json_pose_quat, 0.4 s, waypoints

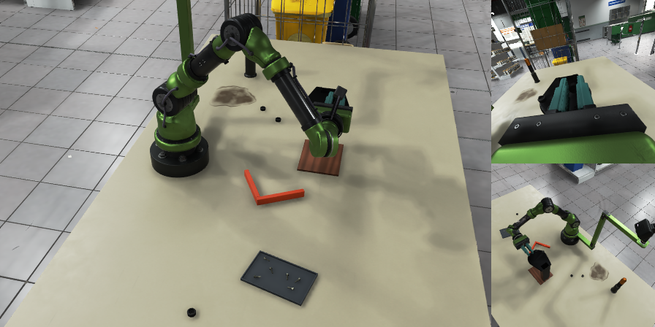R 430 38 240, 4 100 -4, 100 -4 -1, 18. Camera 465 -1109 898, -19 77 -61, 97 23 -1
{"arm": {"position": [0.430, 0.038, 0.240], "rotation": [0.480, -0.523, -0.497, -0.498], "gripper": 0.018}}

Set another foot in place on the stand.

{"arm": {"position": [0.445, 0.058, 0.230], "rotation": [0.493, -0.507, -0.494, -0.506], "gripper": 0.015}}
